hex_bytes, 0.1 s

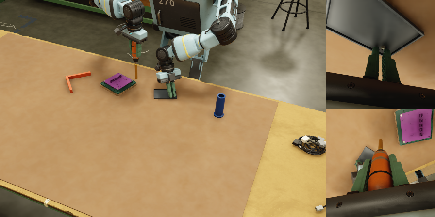R -113 908 1495, 0 100 0, -75 0 66, 31. L 62 1143 1487, 18 90 -39, 91 0 42, 8. Base. Camera 1161, 1 64 77, 100 -2 0

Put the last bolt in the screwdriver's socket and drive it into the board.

800800800800800800FFF800800800800800800FFF800800800
